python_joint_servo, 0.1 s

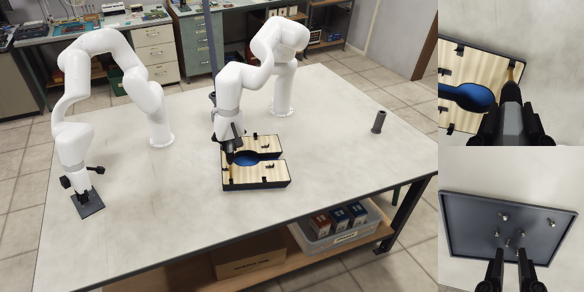R joints -104 22 51 135 -42 27 -139, 355 -695 49, 8 -14 -99, 87 48 0, 17. L joints 31 31 22 77 -10 75 53, 479 -118 225, -2 0 -100, 0 -100 0, 29. Camera 1276 -384 923, -74 21 -64, 32 95 -6
right.servo_j([-1.815, 0.393, 0.883, 2.348, -0.738, 0.475, -2.419])
right.gripper.move(0.017)
left.servo_j([0.545, 0.543, 0.376, 1.343, -0.183, 1.304, 0.921])
left.gripper.move(0.029)

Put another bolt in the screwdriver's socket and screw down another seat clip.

right.servo_j([-1.889, 0.312, 0.885, 2.490, -0.829, 0.282, -2.482])
right.gripper.move(0.015)
left.servo_j([0.542, 0.544, 0.376, 1.354, -0.180, 1.293, 0.919])
left.gripper.move(0.001)
